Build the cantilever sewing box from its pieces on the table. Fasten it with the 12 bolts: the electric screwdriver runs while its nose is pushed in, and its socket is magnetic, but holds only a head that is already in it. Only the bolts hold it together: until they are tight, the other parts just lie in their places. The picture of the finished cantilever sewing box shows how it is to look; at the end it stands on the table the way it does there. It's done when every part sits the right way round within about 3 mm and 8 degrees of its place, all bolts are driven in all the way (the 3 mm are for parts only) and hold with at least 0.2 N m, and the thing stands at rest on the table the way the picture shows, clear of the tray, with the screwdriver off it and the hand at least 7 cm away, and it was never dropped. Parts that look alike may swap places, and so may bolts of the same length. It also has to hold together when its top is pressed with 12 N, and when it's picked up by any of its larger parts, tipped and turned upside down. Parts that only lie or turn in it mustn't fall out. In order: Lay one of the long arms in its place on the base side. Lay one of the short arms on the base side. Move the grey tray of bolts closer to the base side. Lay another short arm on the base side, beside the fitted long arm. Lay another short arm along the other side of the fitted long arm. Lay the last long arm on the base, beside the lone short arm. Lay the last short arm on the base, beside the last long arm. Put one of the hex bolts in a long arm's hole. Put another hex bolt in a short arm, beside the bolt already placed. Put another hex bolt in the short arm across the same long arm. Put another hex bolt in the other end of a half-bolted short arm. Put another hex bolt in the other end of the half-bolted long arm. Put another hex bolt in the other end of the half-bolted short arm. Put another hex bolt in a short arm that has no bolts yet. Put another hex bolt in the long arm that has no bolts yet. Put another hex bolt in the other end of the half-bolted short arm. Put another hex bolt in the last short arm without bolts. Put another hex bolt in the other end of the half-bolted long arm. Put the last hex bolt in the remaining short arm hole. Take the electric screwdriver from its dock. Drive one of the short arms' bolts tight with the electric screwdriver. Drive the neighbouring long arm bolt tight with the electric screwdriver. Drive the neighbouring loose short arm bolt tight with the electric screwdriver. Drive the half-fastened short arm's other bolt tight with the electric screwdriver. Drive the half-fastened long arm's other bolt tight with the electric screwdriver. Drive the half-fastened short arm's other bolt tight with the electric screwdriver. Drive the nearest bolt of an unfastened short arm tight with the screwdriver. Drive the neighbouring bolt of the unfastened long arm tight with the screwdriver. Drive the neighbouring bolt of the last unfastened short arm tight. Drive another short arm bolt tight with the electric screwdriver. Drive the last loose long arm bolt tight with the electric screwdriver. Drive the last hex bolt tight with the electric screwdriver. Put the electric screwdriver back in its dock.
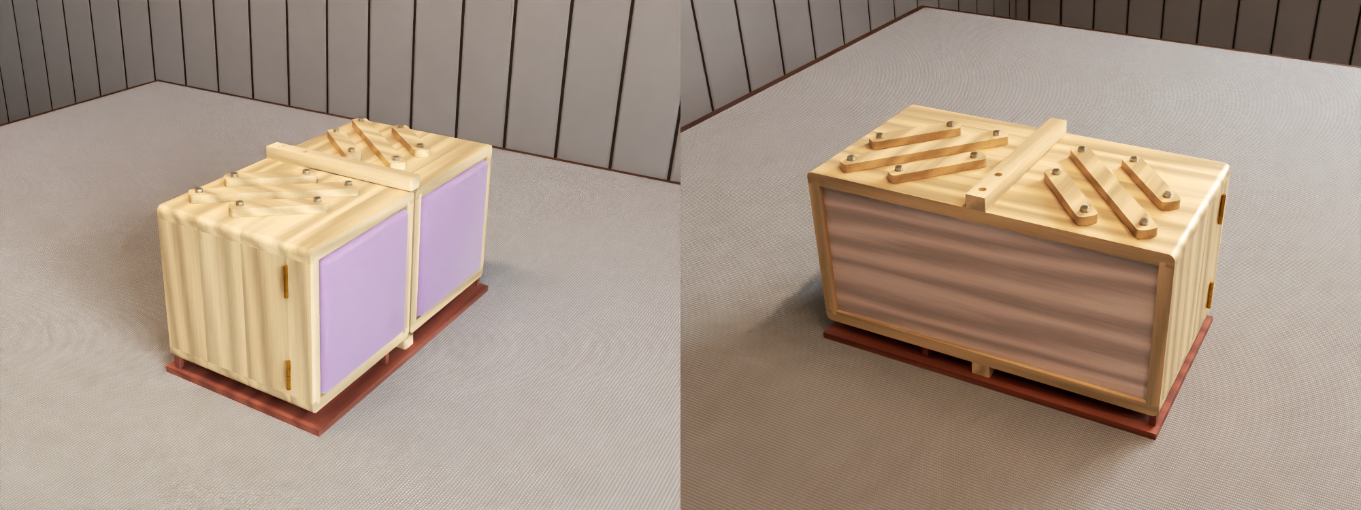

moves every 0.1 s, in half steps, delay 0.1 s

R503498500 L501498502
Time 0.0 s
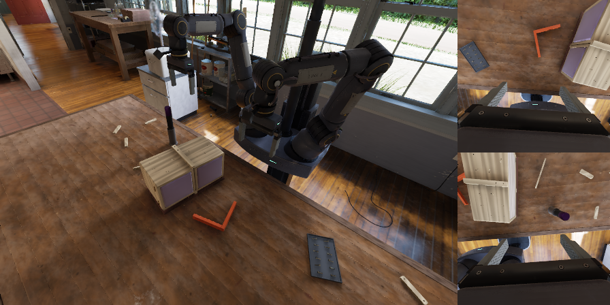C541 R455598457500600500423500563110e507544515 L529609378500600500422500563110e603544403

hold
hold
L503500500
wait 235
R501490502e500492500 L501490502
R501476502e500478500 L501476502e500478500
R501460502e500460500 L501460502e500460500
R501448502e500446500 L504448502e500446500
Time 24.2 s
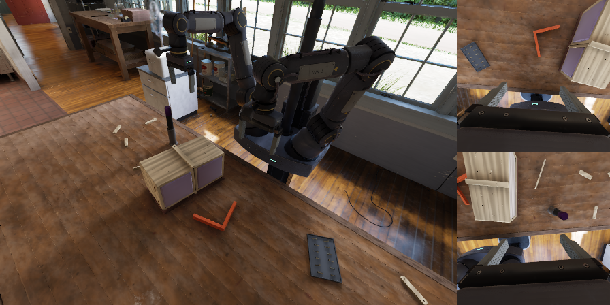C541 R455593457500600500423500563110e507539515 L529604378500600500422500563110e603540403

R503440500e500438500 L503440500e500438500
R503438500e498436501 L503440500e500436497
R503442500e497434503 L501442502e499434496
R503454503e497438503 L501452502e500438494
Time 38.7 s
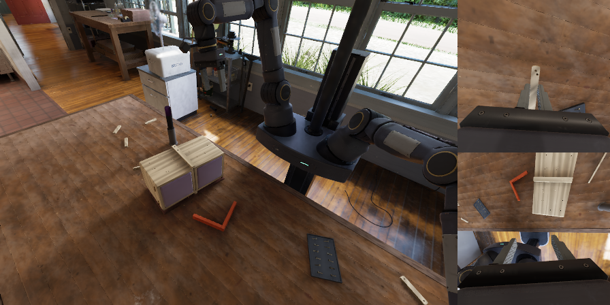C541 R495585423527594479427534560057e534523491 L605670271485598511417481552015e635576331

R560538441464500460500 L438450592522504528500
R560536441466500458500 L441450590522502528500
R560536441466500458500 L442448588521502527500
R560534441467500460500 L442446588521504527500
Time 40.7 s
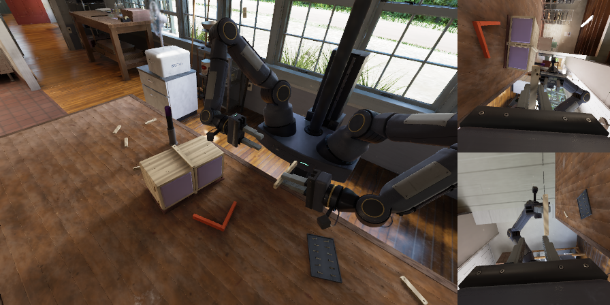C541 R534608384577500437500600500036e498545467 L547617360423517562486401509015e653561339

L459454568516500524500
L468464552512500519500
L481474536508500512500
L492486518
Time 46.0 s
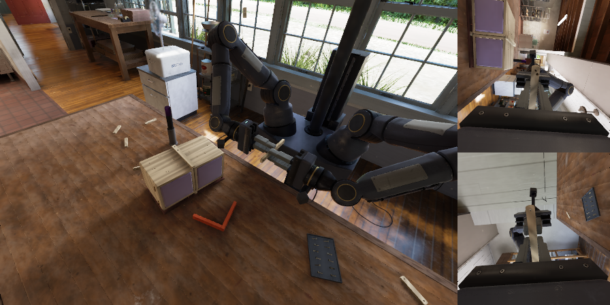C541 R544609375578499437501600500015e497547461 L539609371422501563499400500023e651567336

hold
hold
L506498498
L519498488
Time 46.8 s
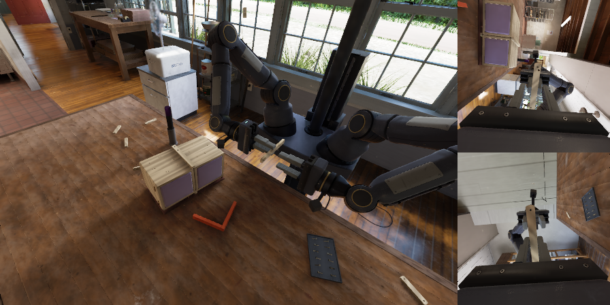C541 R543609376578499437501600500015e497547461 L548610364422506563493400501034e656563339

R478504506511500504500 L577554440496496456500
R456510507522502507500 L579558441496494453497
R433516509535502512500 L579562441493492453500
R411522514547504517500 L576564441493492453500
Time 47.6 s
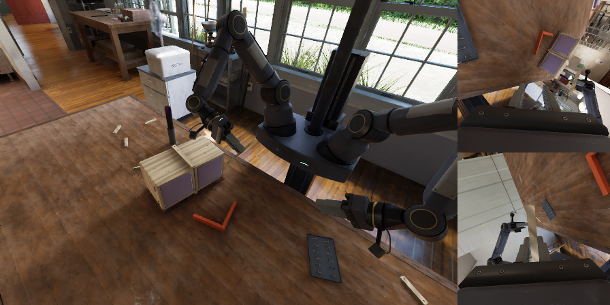C541 R513617380568547444485584553015e506538463 L582636338437560550432427502036e657547351

R387528517555518523500 L582560438489482454500
R388528519554522525500 L580558437487480455500
R390530520549524526500 L582556436487480458500
R392532523548524527500 L579556435486478459500e488506489
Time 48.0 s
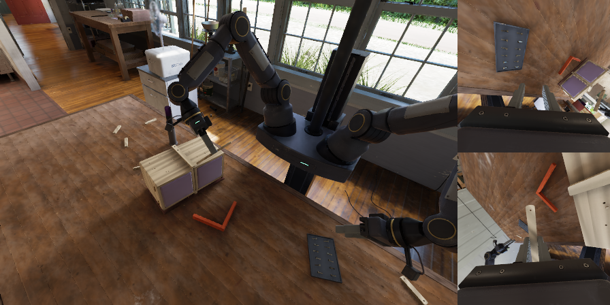C541 R489623384550576459484555582015e507538457 L599648324454581537412452495036e654546351

R389534523546526528500 L581558434486478459500
R389534523546528531500 L583558434483476459500
R388536521543530534500 L585556433481474461500
R390536520542532535500 L585554436478474463500
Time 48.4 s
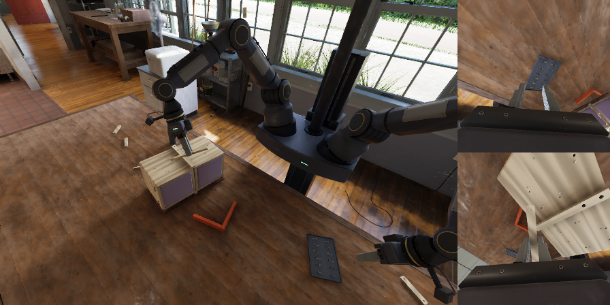C541 R469629388529593477491527596015e507541449 L613659312471593523404474485036e652547349

R398536518536530535500 L582552438480474465500
R414534517529526530500 L576548441479476468500
R435532514521518524500 L564540449480480472500
R464530511512510513500 L546528465484486479500
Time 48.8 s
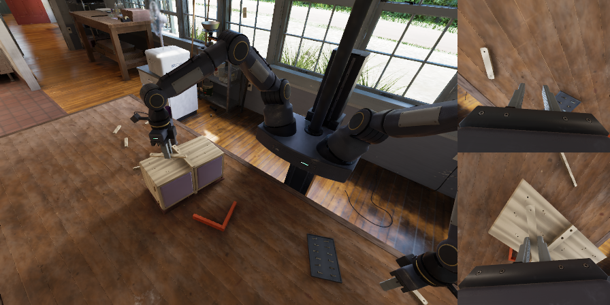C541 R447636392503600498509501600015e506550435 L631670298494600504405496469036e645551344

R490524506505504506500 L528516478489490488500
R498512504 L512506492
hold
hold
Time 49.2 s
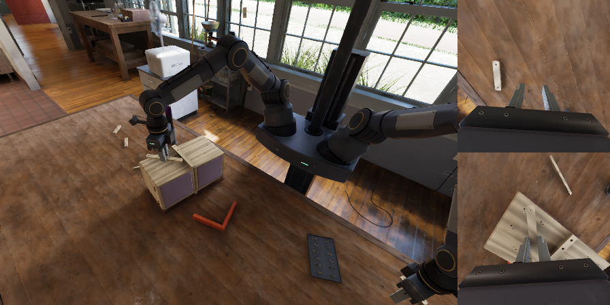C541 R445640392500600501511499599015e506552433 L635673295499600500406499465036e643553343

hold
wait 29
R500502497
R498506486499500501500
R498512483
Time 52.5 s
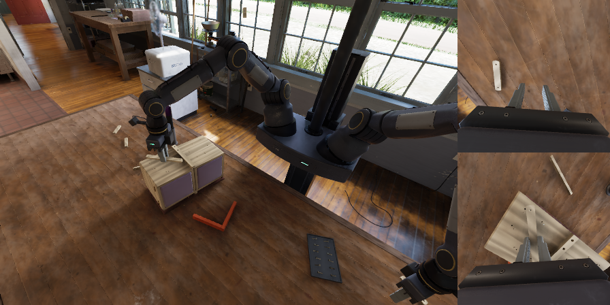C541 R445640391500600500511500599015e506553432 L635673295499600500406499465036e643553343

R498514489
R500512497
R501508501
R501506501
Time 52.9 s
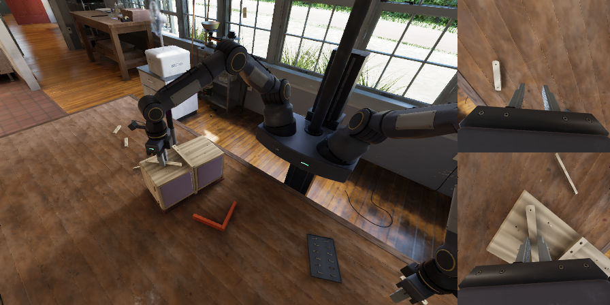C541 R445643389500600500511500599015e505554431 L635673295499600500406499465036e643553343

R497502500
R494502500
R496504504
R497504505
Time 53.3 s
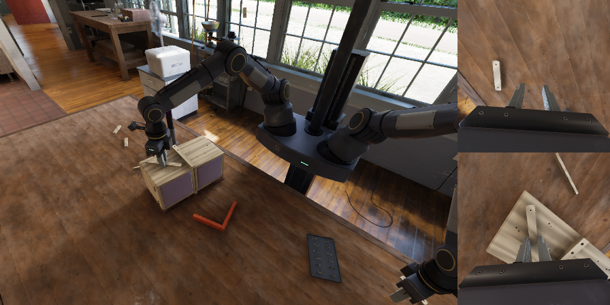C541 R445643389500600500511500599015e505555431 L635673295499600500406499465036e643553343

R500506506
R504506504
R505506503
R507504502
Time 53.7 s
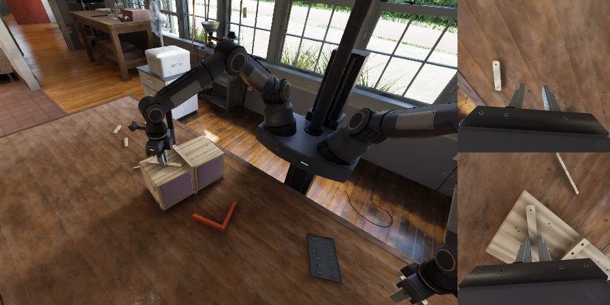C541 R445644389500600500511500599015e505555431 L635673295499600500406499465036e643553343

hold
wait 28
R505500503
R504494504
R500486500
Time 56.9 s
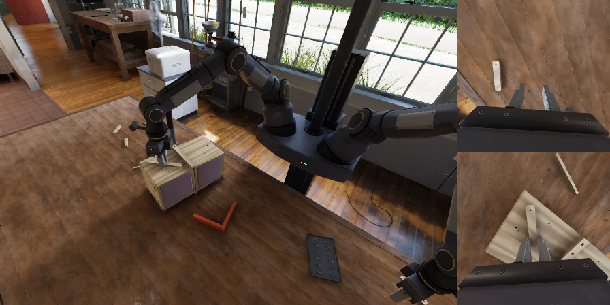C541 R445644389499600500511500599015e505554431 L635673295499600500406499465036e643553343

R495478494
R491478490
R489486488
R492492488500494500500
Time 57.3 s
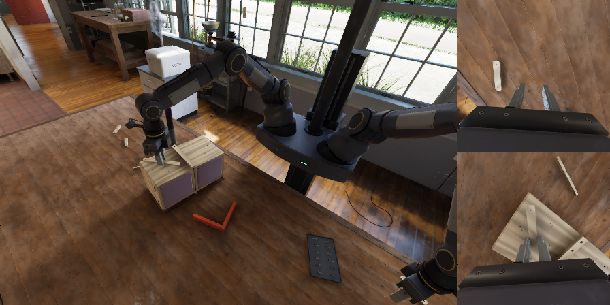C541 R444640387500600500511500599015e505555430 L635673295499600500406499465036e643552343

R496496493500480500500
R500496500500460500500
R500498503500440500500
R500498503500422500500
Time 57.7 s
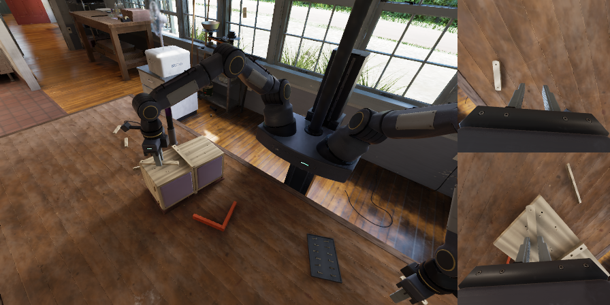C541 R443639386500600500491500600015e503557430 L635673295499600500406499465036e643552343

R500498503500406500500
R501498501499398501500
R501498501500390500500
R501500501500386500500
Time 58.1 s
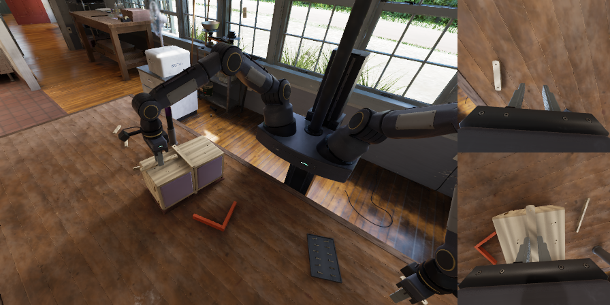C541 R443639386500600500424500565015e501557434 L635673295499600500406499465036e643552343

R500500503500384500500
R500500503500384500500
R501498501500386500500
R501498501500388500500
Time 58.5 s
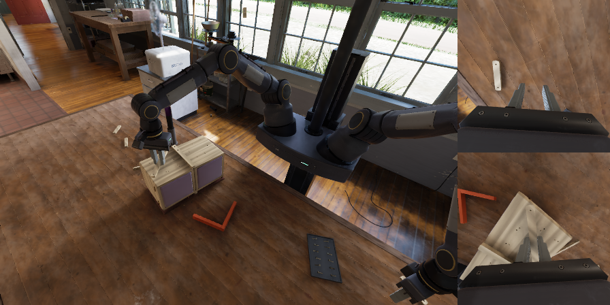C541 R443640386500600500401500488015e498558437 L635673295499600500406499465036e643553343

R501496501500384500500e493506507
R500498503499386501500
R501500501499392501500
R501500501500404500500
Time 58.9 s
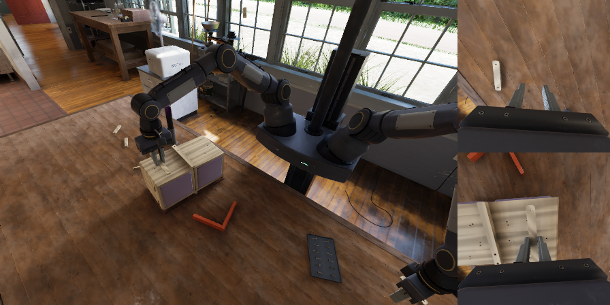C541 R443639386500600500440500420015e496559440 L635673295499600500406499465036e643553343

R501498501500420500500
R500498503500438500500
R500498503500456500500
R500500503500472500500
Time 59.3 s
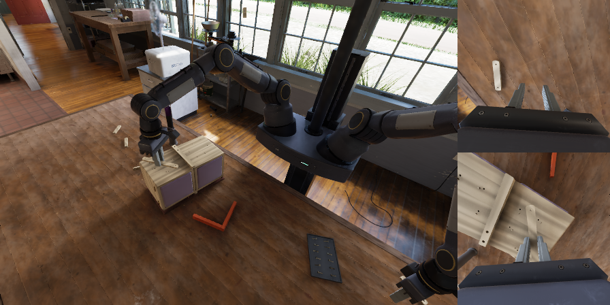C541 R443639386500600500483500402015e494560441 L635673295499600500406499465036e643553343

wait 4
R501498501
hold
hold
hold
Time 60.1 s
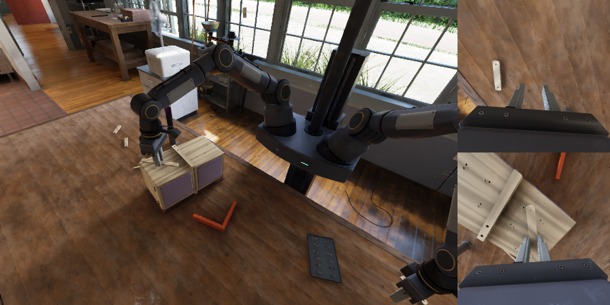C541 R443639386500600500488500401015e494560441 L635673295499600500406499465036e643553343

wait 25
R505502509
R510508518500498500500
R513512521
R512514516
R506512510
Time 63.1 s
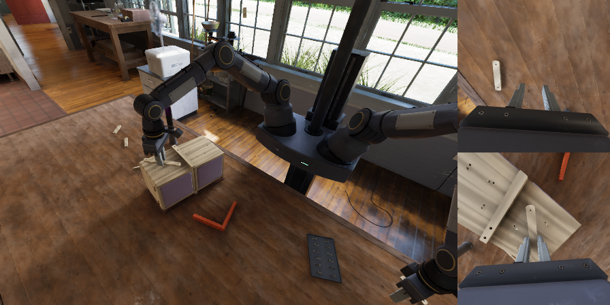C541 R444641388500600500489500401015e494558443 L635673295499600500406499465036e643553343

R502510506
R500506503
R497504500
hold
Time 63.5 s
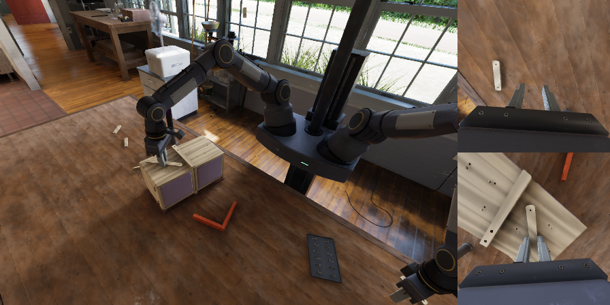C541 R445643389500600500489500401015e494558444 L635673295499600500406499465036e643553343

R496504504
hold
R500506506
R505504503
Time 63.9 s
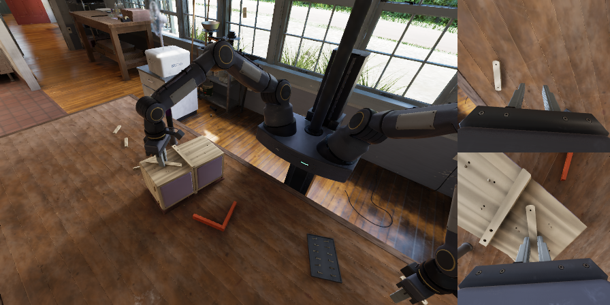C541 R444644389500600500489500401015e494558444 L635673295499600500406499465036e643553343

R508502503
R510502502501500501500
hold
hold
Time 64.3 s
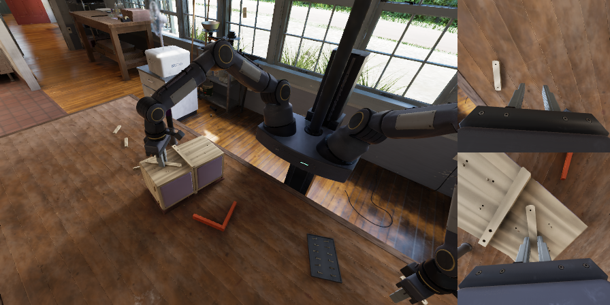C541 R444644389499600500489500401015e494557444 L635673295499600500406499465036e643553343

hold
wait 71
R507502502
R504502502
R503502503500500497515
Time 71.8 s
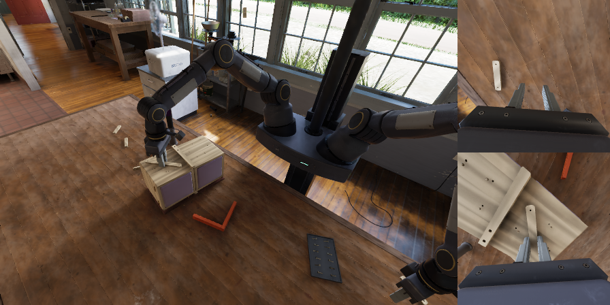C541 R444644389499600500489500401015e495557444 L635673295499600500406499465036e643552343

R503502503500500497508
hold
hold
hold
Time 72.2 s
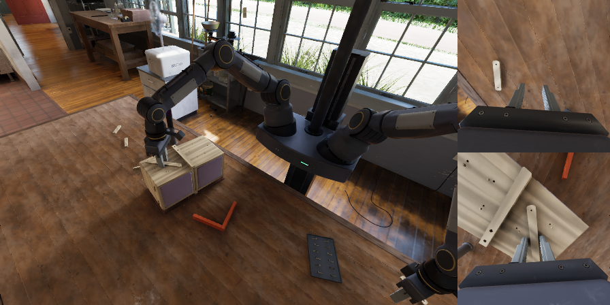C541 R444644390499600500489500401029e494558444 L635673295499600500406499465036e643553343

hold
R501494504 L505500503
R503476503500504500500 L517500507
R502458511500516500513 L532502512499498499500
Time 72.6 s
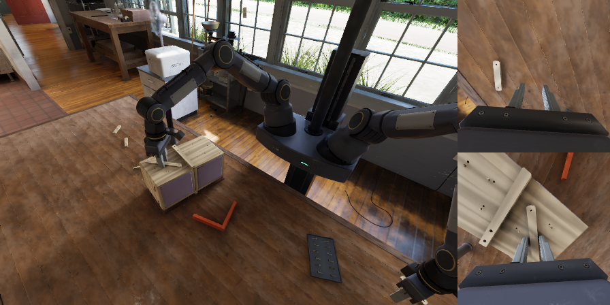C541 R444643389500600501488501401023e494558444 L636673295499600500406499465036e643553343

R498448528500532500500 L548502519
R493452549500546500500 L562504522500498500500
R486464563500558500500 L569506524
R483472571500564500500 L568508523500498500500
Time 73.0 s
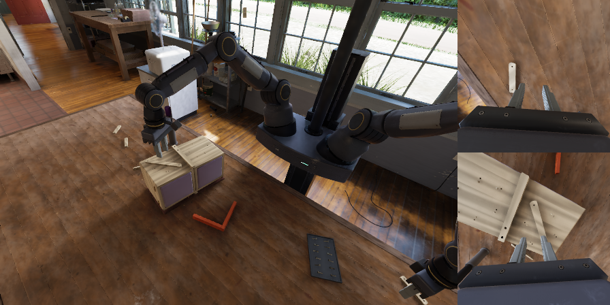C541 R444634396500600500464500407036e497552448 L646674298500600500407500463036e648552344

R481476573500566500500 L557514519
R481476573500564500500 L542520514
R481474575500566500500 L526530509
R481474578500566500500 L514532507
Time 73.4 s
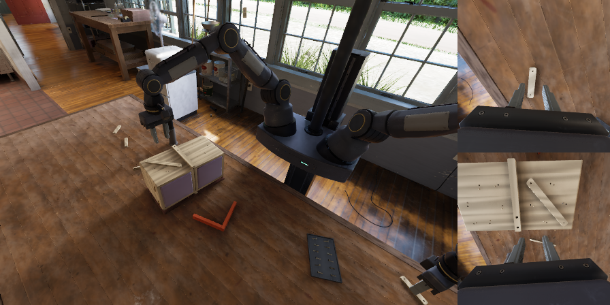C541 R439628412500600500422500438036e499545457 L657678302500600500407500463036e655554344

R482476577500566500500 L505528503
R484478573500564500500 L503518500
R481476573500564500500 L500510500
R480474577500566500500 L500504503
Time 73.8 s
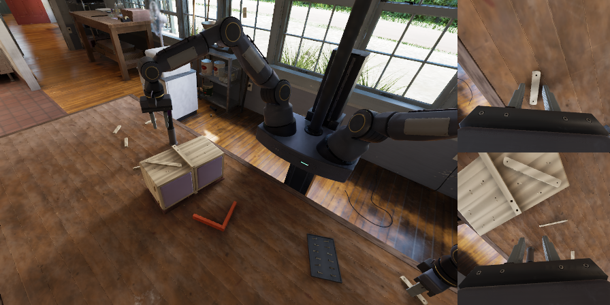C541 R436624426500600500403500475036e501542461 L658683302500600500407500463036e656557342

R482476577500566500500 L500504503
R481476578500566500500
R481476575500564500500 L501502501
R481476573500564500500
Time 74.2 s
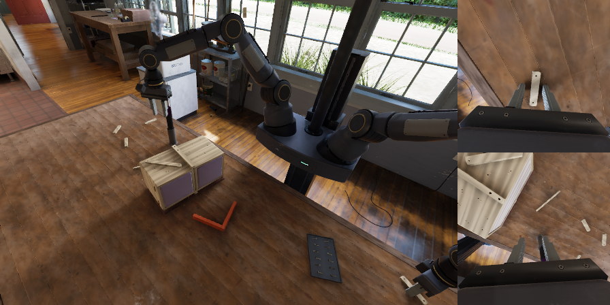C541 R432619441500600500402500522036e503540466 L658684302500600500407500463036e655558342

R483478571500560500500
R485482561500550500500
R489484542500536500500
R496490525500522500500
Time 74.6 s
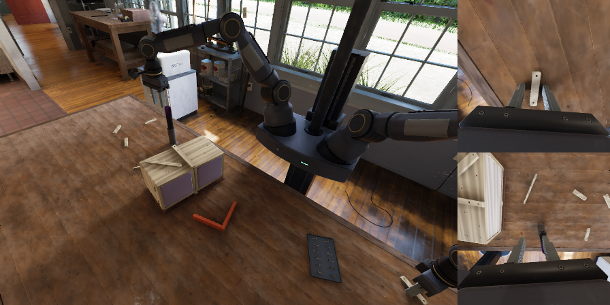C541 R428615454500600500418500558036e503539470 L658684302500600500407500463036e656558342

R498494513500510500500
R500498506 L501498501
hold
hold
hold
